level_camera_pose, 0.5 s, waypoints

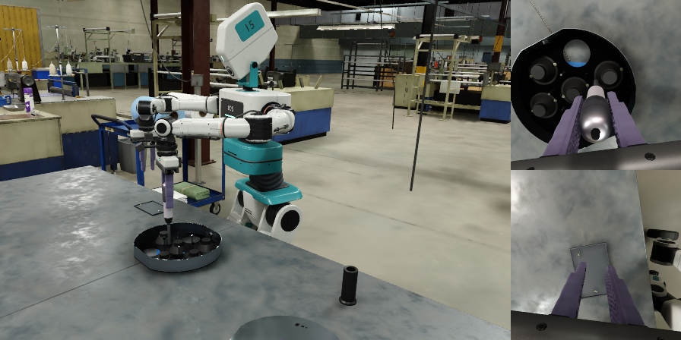R -453 480 1728, 0 100 -1, 89 1 46, 30. L -282 486 1314, -1 100 -1, -42 1 91, 36. Base. Camera 1409, 1 27 96, 100 -3 0
R387620682500600499589501546030 L429621578499600499458501591036 B500500500

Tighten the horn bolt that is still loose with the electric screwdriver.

L429622578499600500458500591000
